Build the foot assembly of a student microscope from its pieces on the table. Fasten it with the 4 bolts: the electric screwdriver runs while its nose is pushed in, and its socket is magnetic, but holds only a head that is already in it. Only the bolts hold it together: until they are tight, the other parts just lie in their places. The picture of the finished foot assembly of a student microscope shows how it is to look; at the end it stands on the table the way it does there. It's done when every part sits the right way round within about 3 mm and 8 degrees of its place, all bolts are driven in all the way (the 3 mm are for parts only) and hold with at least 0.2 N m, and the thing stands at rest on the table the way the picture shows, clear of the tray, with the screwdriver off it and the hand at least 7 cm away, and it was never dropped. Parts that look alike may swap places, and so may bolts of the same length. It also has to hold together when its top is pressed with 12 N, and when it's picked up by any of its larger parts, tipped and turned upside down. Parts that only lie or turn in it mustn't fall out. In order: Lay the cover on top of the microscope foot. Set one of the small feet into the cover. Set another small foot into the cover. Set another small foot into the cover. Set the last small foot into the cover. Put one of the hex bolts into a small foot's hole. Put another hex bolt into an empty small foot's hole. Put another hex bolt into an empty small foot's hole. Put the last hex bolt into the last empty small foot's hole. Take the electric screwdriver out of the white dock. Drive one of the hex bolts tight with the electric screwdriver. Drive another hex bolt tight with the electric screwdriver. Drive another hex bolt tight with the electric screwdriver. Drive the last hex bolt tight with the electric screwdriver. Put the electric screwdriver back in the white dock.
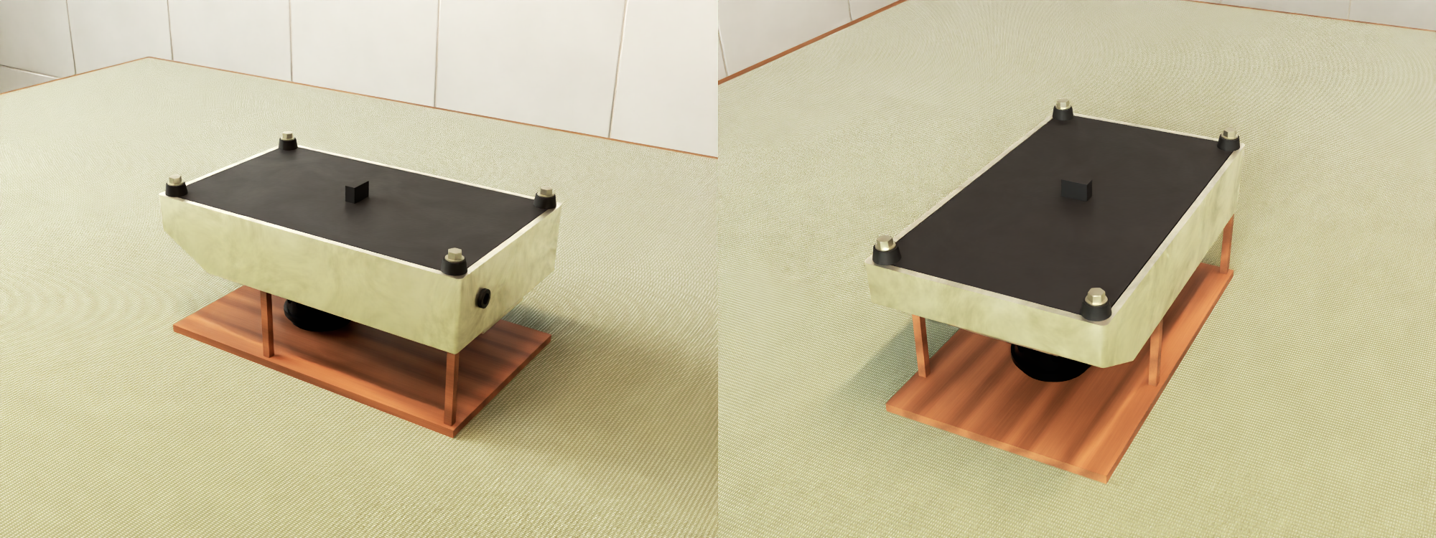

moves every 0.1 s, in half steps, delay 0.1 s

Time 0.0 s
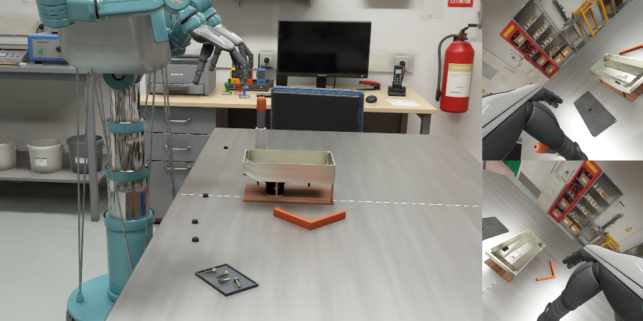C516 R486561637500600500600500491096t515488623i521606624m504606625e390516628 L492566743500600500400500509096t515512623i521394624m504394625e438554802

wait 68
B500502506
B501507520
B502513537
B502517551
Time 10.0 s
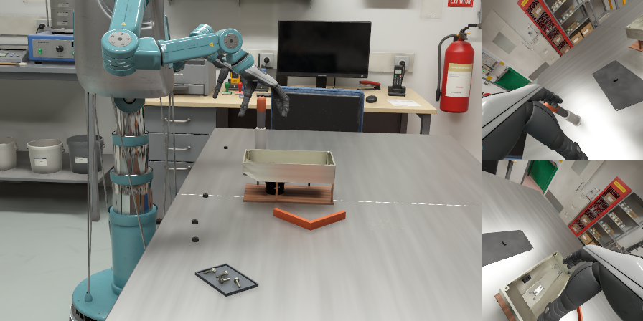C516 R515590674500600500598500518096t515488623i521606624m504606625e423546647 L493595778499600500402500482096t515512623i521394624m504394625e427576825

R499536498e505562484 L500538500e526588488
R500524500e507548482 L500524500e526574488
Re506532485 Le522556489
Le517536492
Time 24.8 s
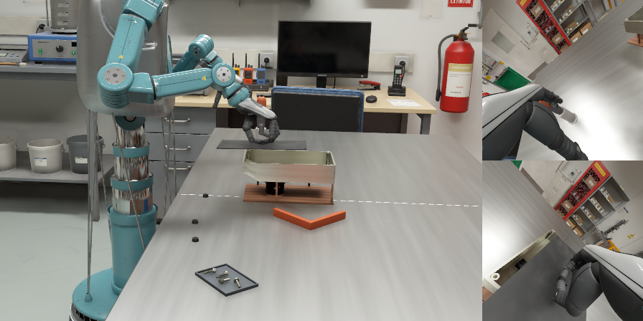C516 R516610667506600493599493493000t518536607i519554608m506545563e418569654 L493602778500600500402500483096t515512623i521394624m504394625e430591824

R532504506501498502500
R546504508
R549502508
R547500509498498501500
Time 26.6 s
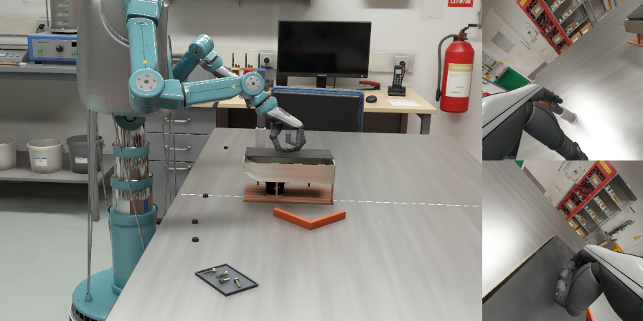C516 R535617670504600494600495494000t518536607i519554608m506545563e437573658 L493602778500600500402500483096t515512623i521394624m504394625e430591824

R500498500
R501502502
R500504503
R500504503
R498504501
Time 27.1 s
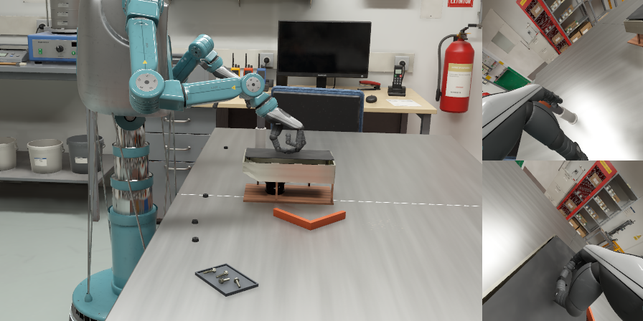C516 R535618670504600494600495494000t518536607i519554608m506545563e438573658 L493602778500600500402500483096t515512623i521394624m504394625e430591824

R500504500
hold
R500498500i503485490
hold
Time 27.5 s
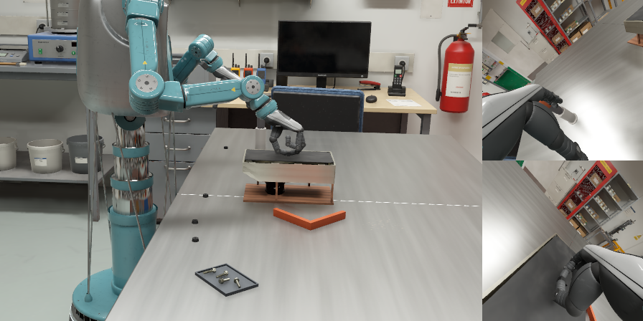C516 R535619670504600494600495494000t518536607i519554608m506545563e437573658 L493602778500600500402500483096t515512623i521394624m504394625e430591824

hold
hold
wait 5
Rt502514491i503486491
R500496503t501512492i502488492
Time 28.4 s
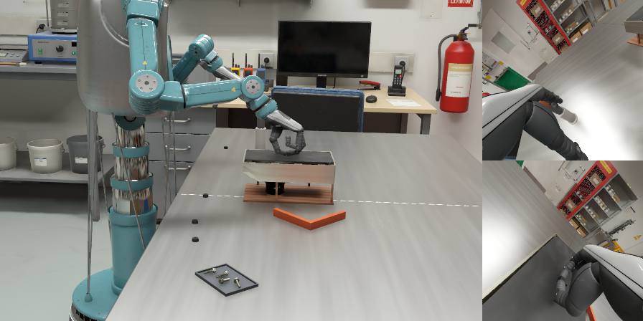C516 R535619670504600494600495494000t518536607i519554609m506545563e437573658 L493602778500600500402500483096t515512623i521394624m504394625e430591824

Rt501511493i502489493
R501498504t501510493i502490493
R501498504t500510494i501490494
R500498503503502500500t500509494i501491494
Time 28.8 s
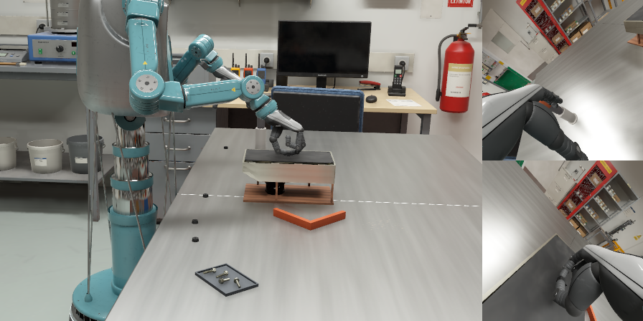C516 R535620671504600494600495494000t519536607i520554609m506545563e437574659 L493602778500600500402500483096t515512623i521394624m504394625e430591824

R501498502504500499500
R500500500507500500500
R500502500507500500500i496492494
R498502501507500500500t501510494
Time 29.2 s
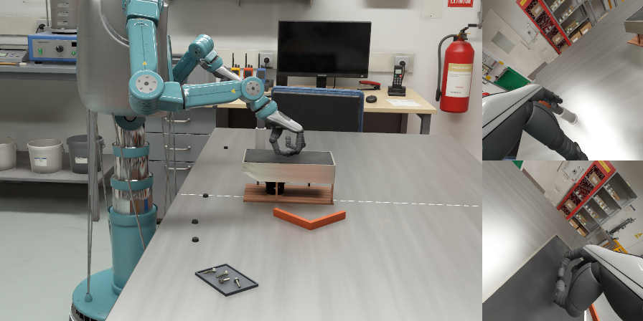C516 R535620671505600497600495493000t518535607i524553609m506545563e437574659 L493602778500600500402500483096t515512623i521394624m504394625e430591824

R498504501507500500500t501506497i497493495
R497504500t502502499i503498499
Rt501497501i505504501m500499502
R499508498i504506501
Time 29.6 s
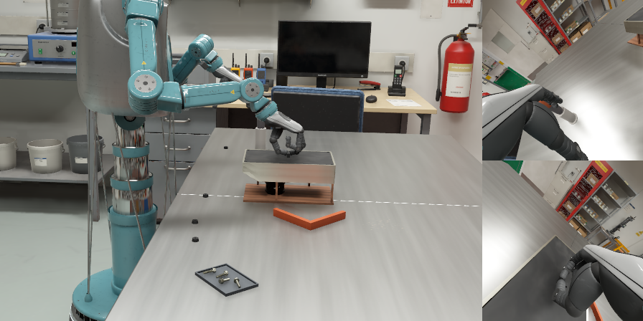C516 R535620671506600501600494493000t518536606i521552608m506545563e437574659 L493602778500600500402500483096t515512623i521394624m504394625e430591824

R502504499
R504500499t499500500m500500502
R504500499i498501500m500500504
R500500500t499501500
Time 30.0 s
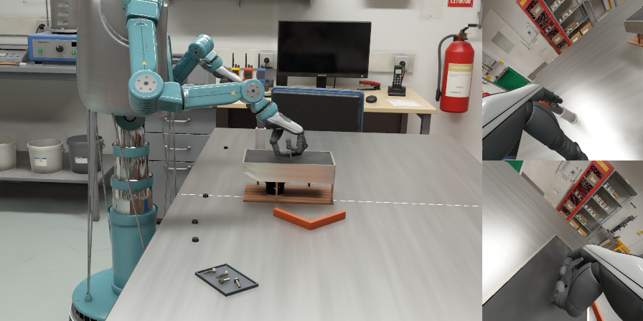C516 R535621671505600501600495493003t518533606i524558608m506544565e437574659 L493602778500600500402500483096t515512623i521394624m504394625e430591824

R496500501
R496502501t500502500i498500500m500500503
R493500500m500499504
R490500500t500502500
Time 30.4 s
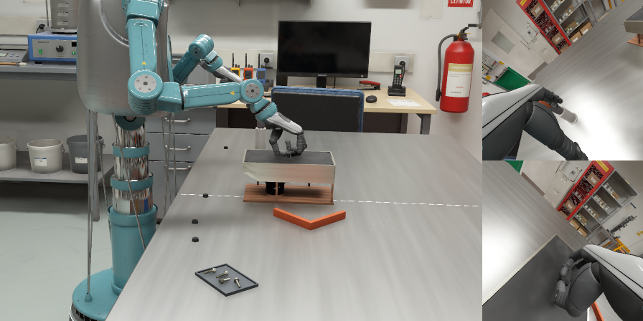C516 R535621671505600501600495493002t518535606i521558608m506544570e437574659 L493602778500600500402500483096t515512623i521394624m504394625e430591824

R493500500t500498500i498503500
R500500500i499503499
R506500501t500496500i499504499
Rt500494500i499506499m500501501
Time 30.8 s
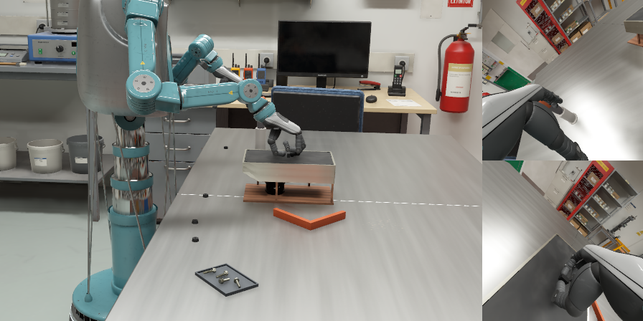C516 R534621671505600501600495493003t518534606i519561608m506543572e436574658 L493602778500600500402500483096t515512623i521394624m504394625e430591824

R503500500i499504500m500501502
hold
Rm500500501
Ri499500500
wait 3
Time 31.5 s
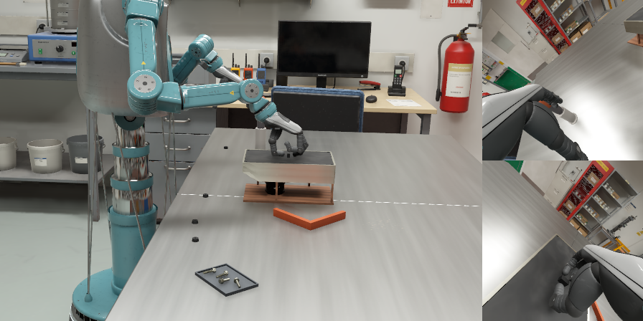C516 R534621672505600501600495493011t518529606i517565608m506544574e436574659 L493602778500600500402500483096t515512623i521394624m504394625e430591824

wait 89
R499494498
R492470499500502500500
R475452497500508500500t500499500i500501500
R444462492500522500500
R413484488500534500500t500498500
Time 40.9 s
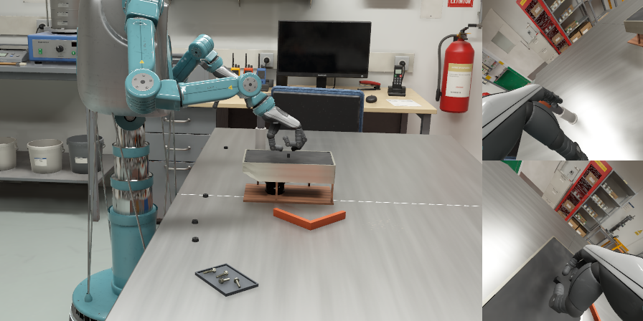C516 R532615671505600501599495491011t518528606i517566608m506544574e434572657 L493602778500600500402500483096t515512623i521394624m504394625e430591824

R398498485500538500500i500501500
R397504483498540501500i500501500
R397504483498540501500e407508536
R397506483498540501500i500501500
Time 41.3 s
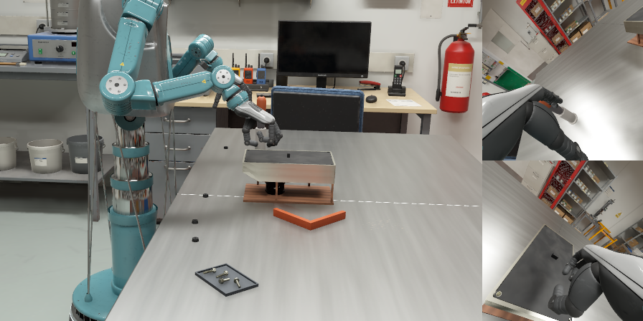C516 R513613668506600500594495466014t518527606i517567608m506544574e416575662 L493602778500600500402500483096t515512623i521394624m504394625e430591824

R397516483498540501500
R399532484500540503500
R405550487500536503500
R414566490498532501500e430490566
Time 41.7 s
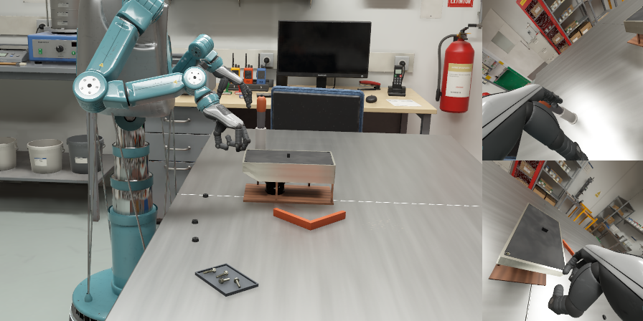C516 R492617665505600498581495441014t518527606i517568608m506544574e397576673 L493602778500600500402500483096t515512623i521394624m504394625e430591824

R427580493498528501500e448484544
R444584495500524500500e469486521
R467576500500514500500e489496506
R487560503500506500500
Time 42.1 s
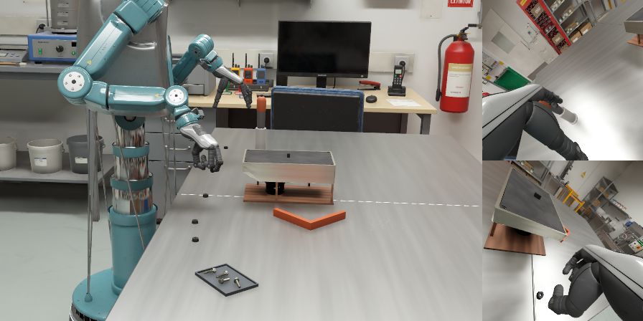C516 R476632663504600497567495426014t518527606i517568608m506544574e385573683 L493602778500600500402500483096t515512623i521394624m504394625e430591824

R498532501
R501510502
hold
R500500500
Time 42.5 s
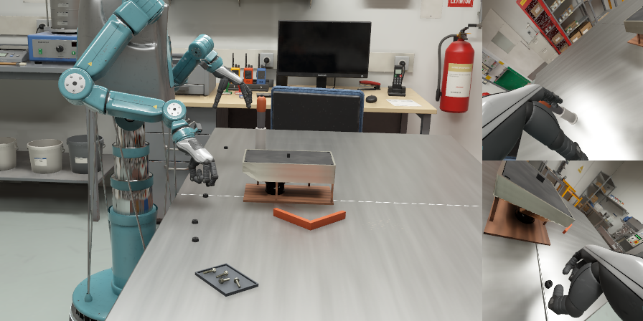C516 R474640664504600496565495424014t518527606i517568608m506544574e386574684 L493602778500600500402500483096t515512623i521394624m504394625e430591824

hold
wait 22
R504510502
R508524504
R506530505e516510501
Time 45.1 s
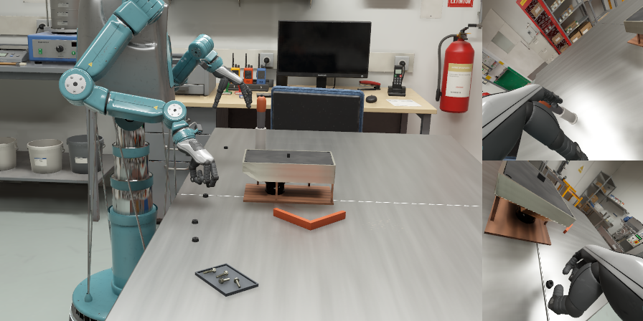C516 R475641664504600497565495424014t518527606i517568608m506544574e386575684 L493602778500600500402500483096t515512623i521394624m504394625e430591824

R506528505
R504526502e513504490
R500524500e512500486
R500516497
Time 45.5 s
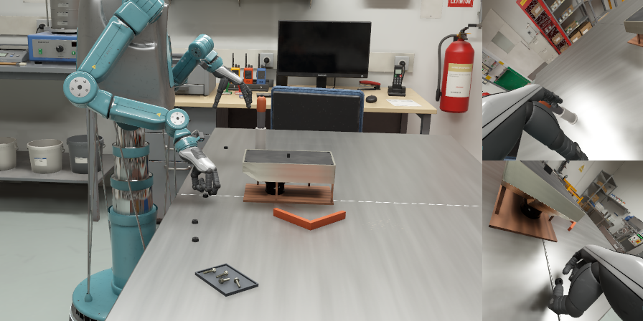C516 R476647664504600496565495424014t518527606i517568608m506544574e389576684 L493602778500600500402500483096t515512623i521394624m504394625e430591824

R500508500
hold
hold
R500500500t500505500i500495500
hold
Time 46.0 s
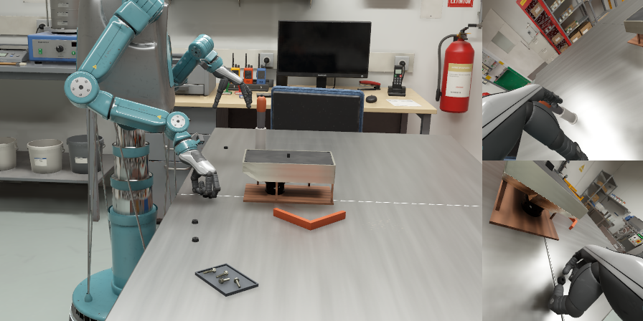C516 R476649664504600497565495424014t518527606i517568608m506544574e389576683 L493602778500600500402500483096t515512623i521394624m504394625e430590824

Ri500495500
Ri501495500
Ri501495500
Rt500501500i501495500
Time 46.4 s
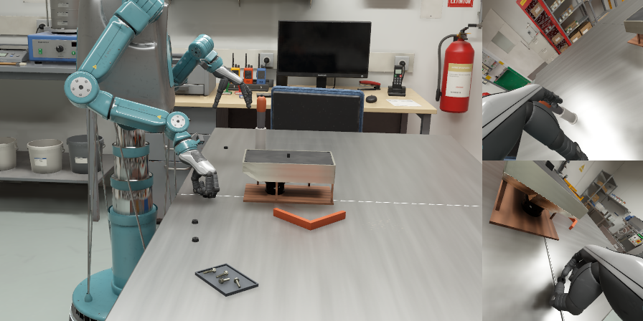C516 R476649664504600497565495424007t518531606i518562608m506544574e389576683 L493602778500600500402500483096t515512623i521394624m504394625e430590824

Rt500502500i500495500
Rt500503500i499500500
Rt500501500i500498499
Rt501503498i501496497m500500498
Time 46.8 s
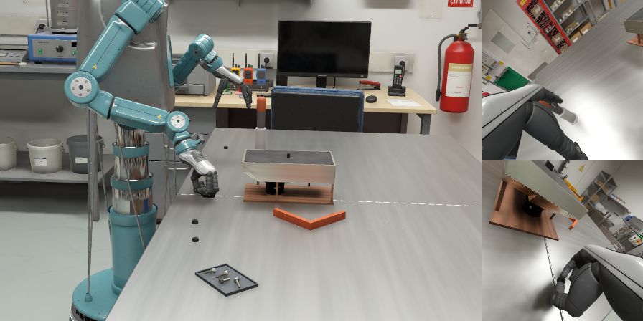C516 R476649664504600497565495424004t517533607i518559609m506544574e389576683 L493602778500600500402500483096t515512623i521394624m504394625e430590824

Rt500504497i501494496m500500497
Ri501494497m500500497
Rt500504498m500500497
Rm500500497
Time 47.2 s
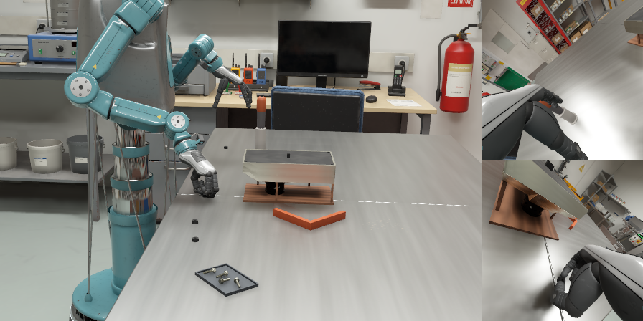C516 R476649664504600497565495424004t518533606i518559608m507544571e389576683 L493602778500600500402500483096t515512623i521394624m504394625e430590824

Rm500500497
Rm500500497
Rm500500497
Rm500500497
Rm500500497
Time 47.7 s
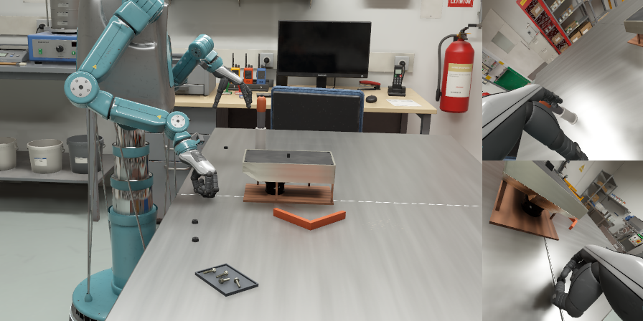C516 R476649664504600497565495424004t518533606i518559608m507544567e389576683 L493602778500600500402500483096t515512623i521394624m504394625e430590824

Rm500500497
Rm500501498
hold
Rm500501499
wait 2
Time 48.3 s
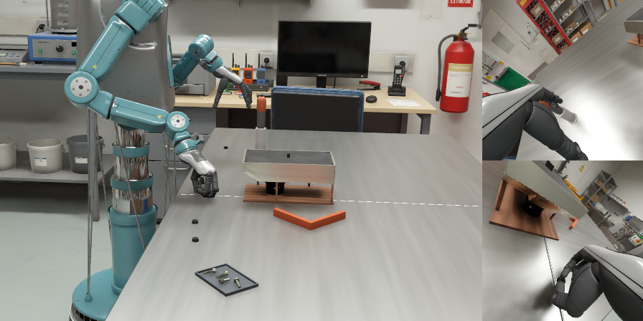C516 R476649664504600497565495424004t518533606i518559608m507545563e389576683 L493602778500600500402500483096t515512623i521394624m504394625e430590824

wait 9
R502494499
R506470498
R515444496500498500500t500504497e503486470
R533426490500492500500
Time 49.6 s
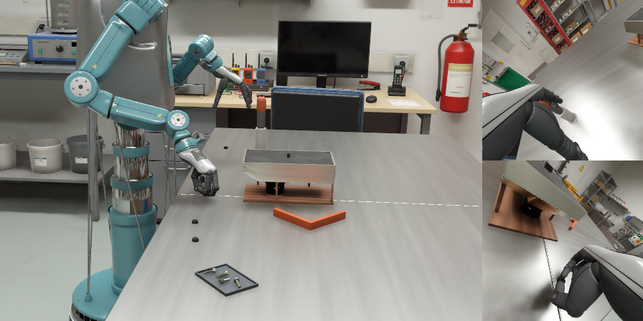C516 R476646664504600497565495424004t518533607i518559608m507545563e389576682 L493602778500600500402500483096t515512623i521394624m504394625e430591824

R549420485500486503500
R559420482501484502500
R561420481500484500500
R560418479500484500500
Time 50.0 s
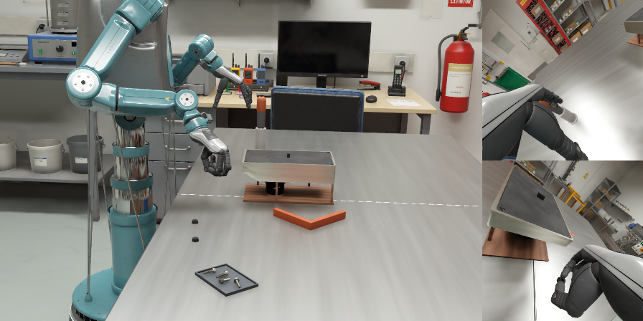C516 R485630661503600497571496429004t518533606i518559608m507545563e394573671 L493602778500600500402500483096t515512623i521394624m504394625e430590824

R563420480500484500500e556476435
R564426481500482500500
R559446485500484500500
R541490491500488500500
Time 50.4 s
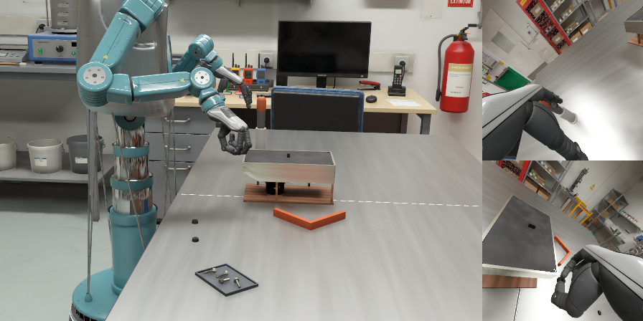C516 R498614657504600497579495438004t518533606i518559608m507545563e405568658 L493602778500600500402500482096t515512623i521394624m504394625e430591824

R522524496
R507524500
hold
hold
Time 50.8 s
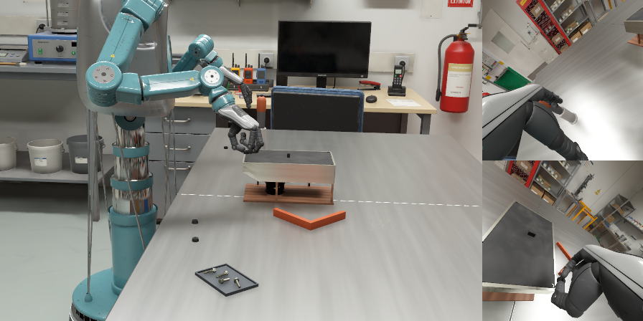C516 R504615656503600497582496443004t518533606i518559608m507545563e410568656 L493602778500600500402500483096t515512623i521394624m504394625e430591824

hold
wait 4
R500508500
R500522500
R500530500
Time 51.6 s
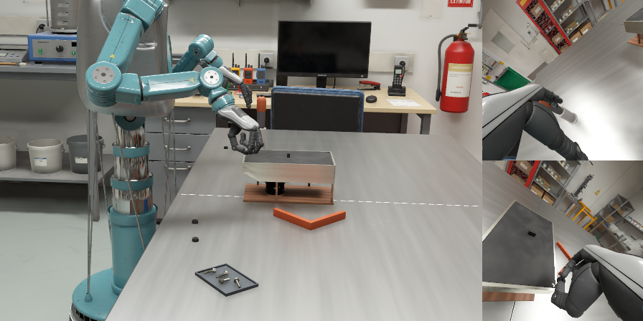C516 R504615656504600497582495443004t518533606i518559608m507545563e410568656 L493602778500600500402500483096t515512623i521394624m504394625e430591824

R500528500
R500516500
Rt499503498
R498502501t500502499i501497499
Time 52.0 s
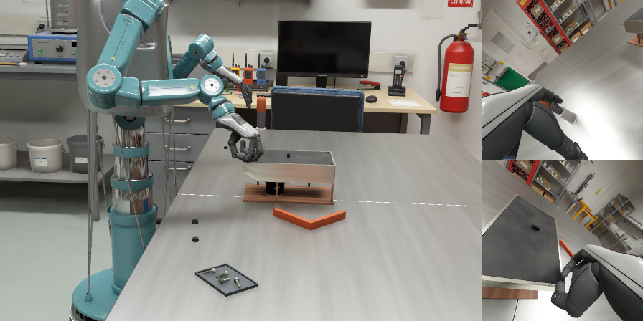C516 R504620656504600497582495443004t518533606i518559608m507545563e410570658 L493602778500600500402500483096t515512623i521394624m504394625e430591824

Rt500499500i500500501
Ri500501500
Rt500498500i499502499
Rt500497501i499503500
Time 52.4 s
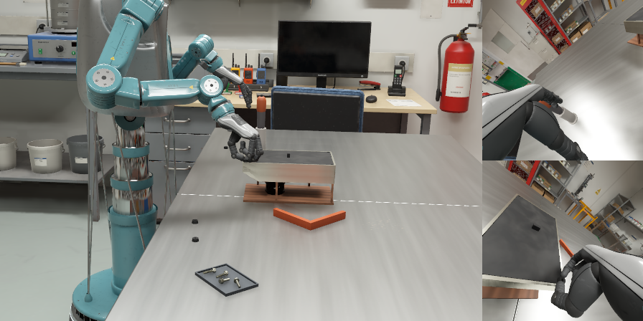C516 R504621656504600497582495443005t518533606i518559609m507545563e410570658 L493602778500600500402500483096t515512623i521394624m504394625e430591824

Rt500496500i499504500
Rt500493501i499508500m500499505
Rt499493501m500498507
Rt499497500m500499508
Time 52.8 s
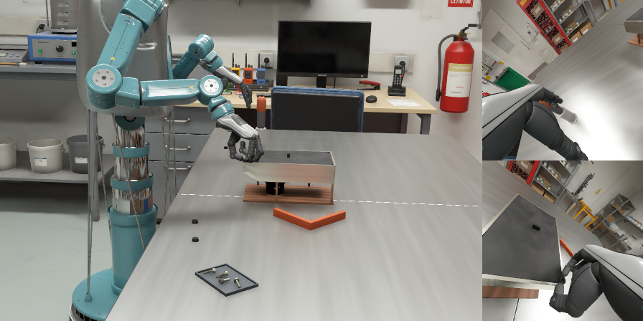C516 R504621656504600497582495443011t518528606i518564608m507545563e410570658 L493602778500600500402500483096t515512623i521394624m504394625e430591824

Rm500500506
Rm500500505
hold
hold
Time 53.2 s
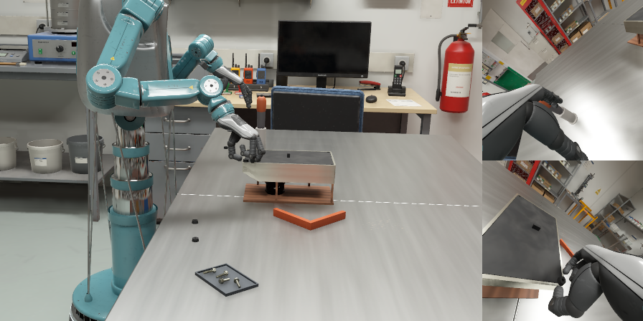C516 R504621656504600497582495443016t517525607i517569608m507544572e410570658 L493602778500600500402500483096t515512623i521394624m504394625e430591824

hold
Ri500499500
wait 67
R501492502500498500500 L504494505
R503466508500496500500 L513474517500504500500
R507452525500490500500 L525452533500508500500
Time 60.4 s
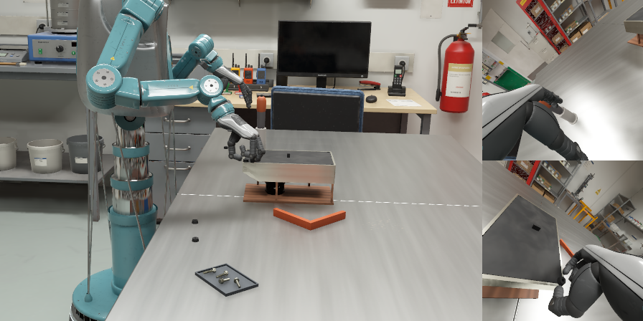C516 R504620656504600497582495443016t517525607i517568608m507543574e410570658 L493602778500600500402500483096t515512623i521394624m504394625e431591824

R513466560500480500500e519490485 L535436546500510500500
R521492590500468500500 L538430554500510500500
R528506602500462500500 L539428561500512500500
R528512602500462500500 L538430569500514500500e558472539
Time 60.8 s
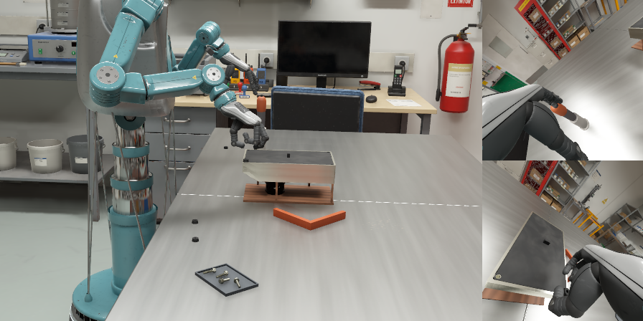C516 R507614668504600498589495455016t517525607i517568608m507543574e413568656 L500590787500600499401500489096t515512623i521394624m504394625e439588827

R524510600500464500500 L537436575500516500500e567456587
R520510598503464500500 L531442580502516499500e566438629
R517510598503462500500 L522450589500516500500e540440625
R516512596502462499500 L517460595498518501500e509450611
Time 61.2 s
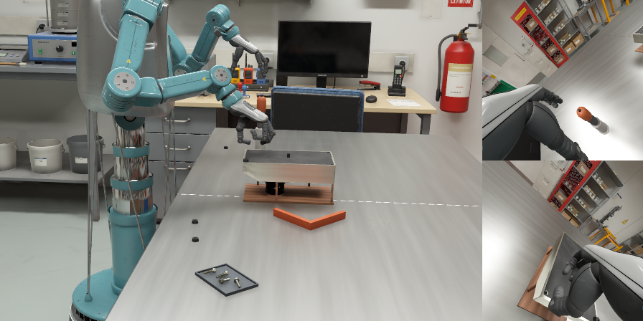C516 R512616689505600499598495480016t517525607i517568608m507543574e422572657 L507576802500600500400500500096t515512623i521394624m504394625e451579843

R513510596502462499500 L511472597500520500500e483450616
R513508596501462502500 L502486602500520500500e460442629
R507512595501462502500 L492500604498520501500e435450620
R504514595500462500500 L483510603498520501500
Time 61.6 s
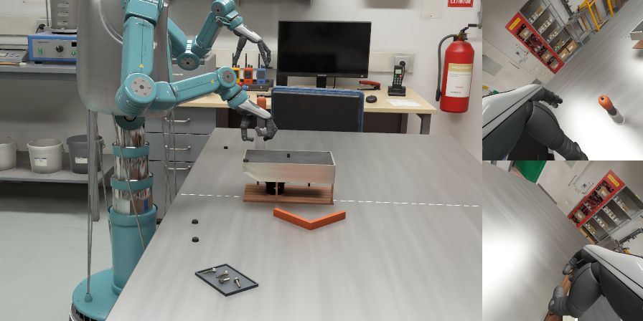C516 R515618709505600500600495507016t517525607i517568608m507543574e432576661 L510570822500600500401500514096t515512623i521394624m504394625e449568868

R499512594502462499500 L475518599500520500500
R496510596502462499500 L468524597500520500500
R493512596501462502500 L460530593500518500500
R490512596501462502500 L456534587500516500500
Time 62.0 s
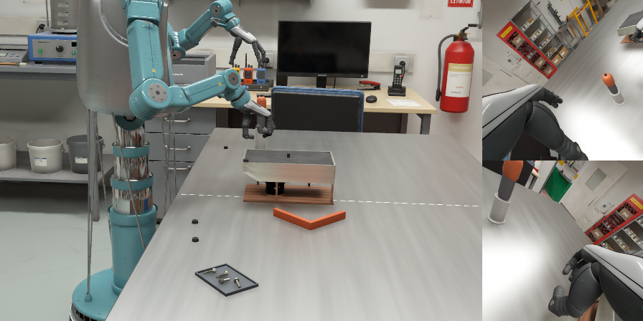C516 R515621729505600501594495534016t517525607i517568608m507543574e440580667 L505573843500600500404500528096t515512623i521394624m504394625e431562885

R489512591502462499500 L453536576500514500500
R488510590502462499500 L452538569501514502500e411478522
R487510588501462502500 L457536558501512502500
R484510588501462502500 L466530544501508502500
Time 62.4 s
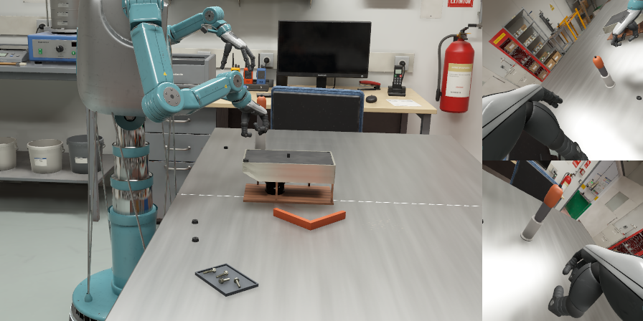C516 R513623748504600502581495558016t517525607i517568608m507543574e447583675 L496581860500600500408500539096t515512623i521394624m504394625e411557893

R483512586500462500500 L481518525
R481514587502462499500
R476514587502462499500 L500500500500500500500
R469512584501462502500 L502500499
